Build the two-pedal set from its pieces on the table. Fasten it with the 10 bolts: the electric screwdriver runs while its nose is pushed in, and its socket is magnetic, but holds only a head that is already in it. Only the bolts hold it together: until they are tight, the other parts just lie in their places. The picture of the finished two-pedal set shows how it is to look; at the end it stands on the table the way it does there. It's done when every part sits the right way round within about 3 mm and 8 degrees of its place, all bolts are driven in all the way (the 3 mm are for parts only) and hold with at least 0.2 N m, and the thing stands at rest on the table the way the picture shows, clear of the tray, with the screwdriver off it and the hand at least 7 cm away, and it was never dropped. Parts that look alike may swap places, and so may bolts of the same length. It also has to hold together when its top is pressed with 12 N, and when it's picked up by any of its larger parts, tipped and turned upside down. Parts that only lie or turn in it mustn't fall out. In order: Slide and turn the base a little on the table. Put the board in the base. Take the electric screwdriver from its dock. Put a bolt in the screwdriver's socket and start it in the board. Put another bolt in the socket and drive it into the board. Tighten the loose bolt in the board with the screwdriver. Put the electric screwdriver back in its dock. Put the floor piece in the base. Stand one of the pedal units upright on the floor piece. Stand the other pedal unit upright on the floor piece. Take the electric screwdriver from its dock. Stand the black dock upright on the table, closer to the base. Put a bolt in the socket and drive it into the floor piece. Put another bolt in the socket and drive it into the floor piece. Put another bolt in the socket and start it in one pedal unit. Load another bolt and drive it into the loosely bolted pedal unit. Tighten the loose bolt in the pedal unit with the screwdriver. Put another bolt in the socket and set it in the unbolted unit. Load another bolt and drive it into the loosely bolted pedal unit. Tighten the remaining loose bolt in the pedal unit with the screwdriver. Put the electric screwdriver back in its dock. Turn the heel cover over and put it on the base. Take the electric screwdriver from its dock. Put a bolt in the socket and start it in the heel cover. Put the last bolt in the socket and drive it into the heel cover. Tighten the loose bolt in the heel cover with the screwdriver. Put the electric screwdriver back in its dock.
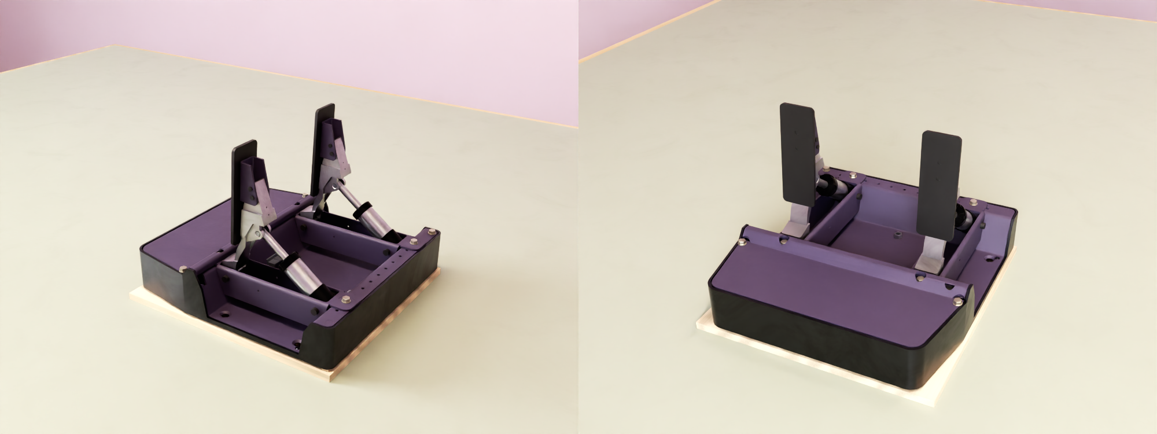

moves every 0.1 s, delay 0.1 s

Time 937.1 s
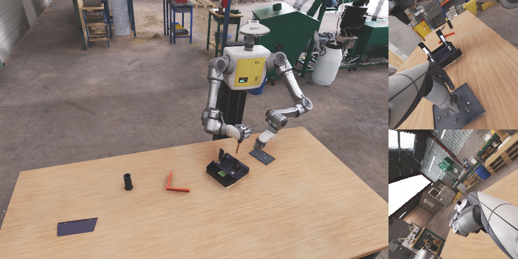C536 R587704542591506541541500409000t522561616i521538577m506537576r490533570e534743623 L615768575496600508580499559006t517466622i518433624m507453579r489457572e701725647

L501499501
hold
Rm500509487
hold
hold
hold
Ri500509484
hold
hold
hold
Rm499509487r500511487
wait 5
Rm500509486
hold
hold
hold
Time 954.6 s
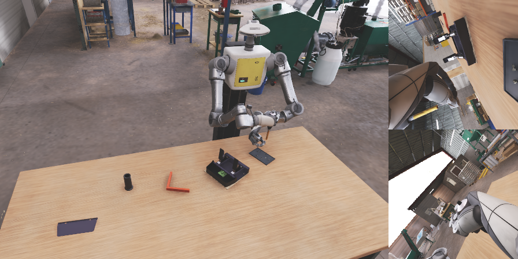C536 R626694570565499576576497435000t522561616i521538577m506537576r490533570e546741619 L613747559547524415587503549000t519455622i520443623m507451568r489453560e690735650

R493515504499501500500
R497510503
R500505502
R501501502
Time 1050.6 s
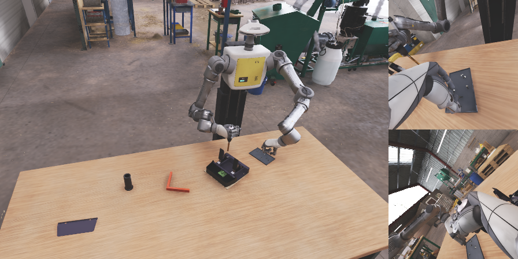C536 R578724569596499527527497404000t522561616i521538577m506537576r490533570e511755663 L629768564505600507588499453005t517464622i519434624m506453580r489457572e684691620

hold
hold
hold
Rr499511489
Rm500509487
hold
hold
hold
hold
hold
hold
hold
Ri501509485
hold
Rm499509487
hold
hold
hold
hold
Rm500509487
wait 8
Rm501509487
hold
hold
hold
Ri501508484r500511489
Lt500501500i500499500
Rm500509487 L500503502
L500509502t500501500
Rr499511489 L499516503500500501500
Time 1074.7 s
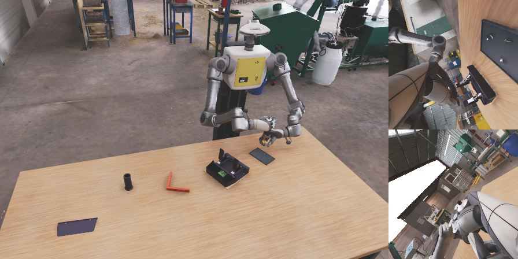C536 R626704571575499567567497425000t522561616i521538577m505537576r490533570e533745626 L615746559438524425577503437000t519455622i520444623m507452568r489454560e698738660

Rm500510487r499511489 L500500501t499496498
L500502501t499496499
L500504501t499496499i500503499m500500501
Rm501509487 L500504501t499496499
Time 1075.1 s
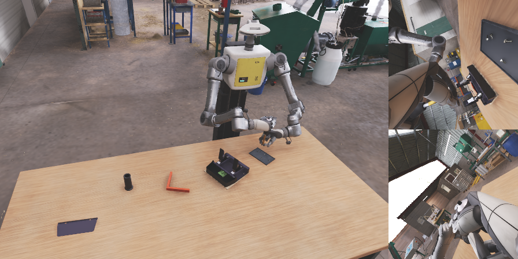C536 R626704571575499567567497425000t522561616i521538577m505537576r490533570e533745626 L615746559438523425577502437000t519455622i520444623m507452568r489454561e698738660

L500504501t499496498
L500503501t500496498i501504498r500500501
Rr500511489 L500503501m500500501
Lt500497499
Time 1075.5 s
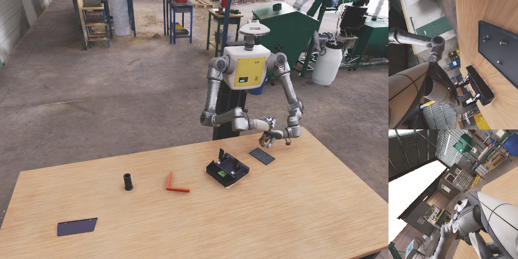C536 R626704571575499567567497425000t522561616i521538577m506537576r490533570e533745626 L615748559438523425577503437000t519454622i520444623m507452569r489454561e697738660

L500498501t500497499i500503499r500501500
Lt500497499
Lt500497499
Lt500497499
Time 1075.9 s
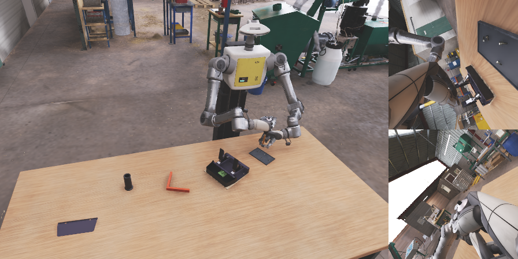C536 R626704571575499567567497425000t522561616i521538577m506537576r491533570e533745626 L615748559438523425577502437000t519454622i520444623m507452570r489455562e697738660

Rr499511489
hold
hold
Rm500510488
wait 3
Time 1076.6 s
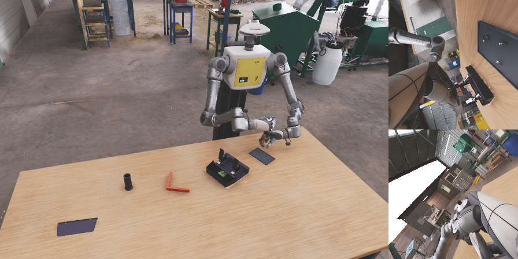C536 R626704571575499567567497425000t522561616i521538577m506537576r490533570e533745626 L615748559438523425577502437000t519454622i520444623m507452570r489455562e697738660

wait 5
Rm499509487
R500497501 L500499502
R500495501 L501499503r500500501
R497493499499501501500 L503498505
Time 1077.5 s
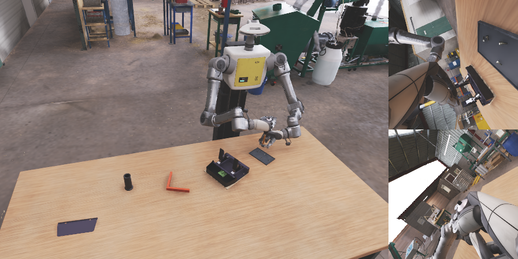C536 R626703571575499567567497425000t522561616i521538577m505537576r490533570e533745626 L615748559438523425577502437000t519454622i520444623m507452570r489455562e697738660

R493491494499503501500 L504497507
R486490486499505500500m500509487 L505497508
R479490478499508500500 L506497509501500499500
R472492471499511501500 L507499509504499498500t500499499i500501499m500500502
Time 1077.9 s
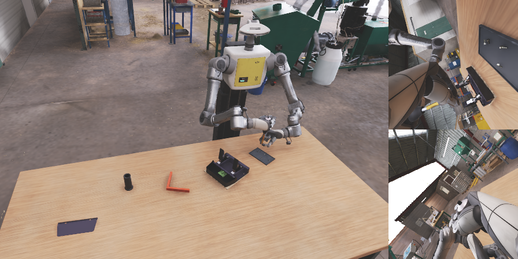C536 R623701568577499564564497423000t522561616i521538577m505537576r490533570e531744625 L617748561438523425577502437000t519454622i520444623m507452570r489455563e699739662

R466494466499513501500 L506500508508498497500t499505500i499496500m500501505r500501504
R463495463499514501500 L505502508511498495500t498511500i499490500r500501506
R464495461499514500500 L506504507513497493500t498511501i499489501m500503505r500501506
R465494461499514500500 L506505506515497492500m500502504r500501505
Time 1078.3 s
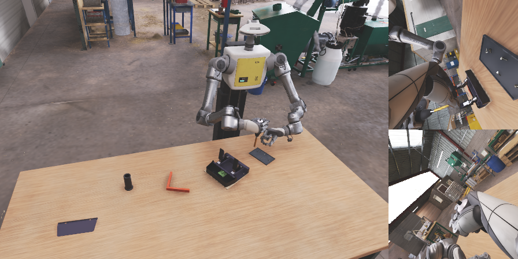C536 R607698551588500547547496412000t522561616i521538577m506537576r490533570e523741624 L620749564442537427579505439000t518461622i519437623m507453575r489456568e704736663

R465494461499514501500m501509487 L506505505516497492500m500501503
R465495462500514501500 L506505505516497492500m500498503
R465495462500514500500 L507505506516497492500t500501500
R467498465500514500500e498495494 L507505506516497491500
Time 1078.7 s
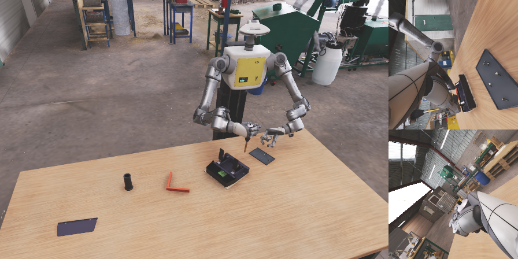C536 R592697534596500529529496404000t522561616i521538576m506537576r490533570e518738622 L623753566451559436583508445007t517466622i519432624m507454579r489457571e708731658

R470502469500513500500 L507505506516498491500
R477511476500510500500 L506505506516498491500
R484519483500507501500 L506505506516498491500
R492529492500504501500 L506505505515499491500
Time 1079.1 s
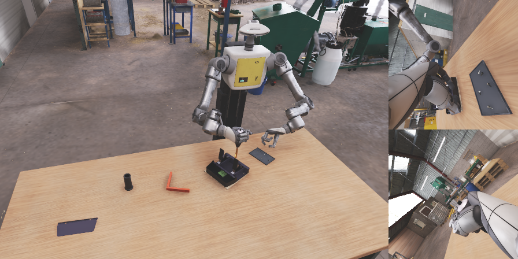C536 R581699522599499514514496401000t522561616i521538576m506537576r490533570e517737621 L625756568461576448586509449008t517466622i519432624m507453580r489457571e709726654

R497535498m500509487 L507505505515499490500
R500536501 L506506505515499490500
R501533502r498511490 L505507506516499490500
R501524502 L505507506516500490500
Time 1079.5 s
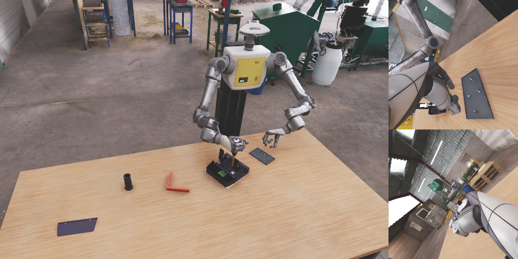C536 R578715519599499511511496401000t522561616i521538576m506537576r490533570e520741625 L629760571476592468588506453008t517466622i519432624m507453580r489457571e707718645

R501514502 L506507505515500490500
R501505501 L506507505515500490500
R501500502r499511489 L506507505515500490500
R501498502 L506506505514500491500
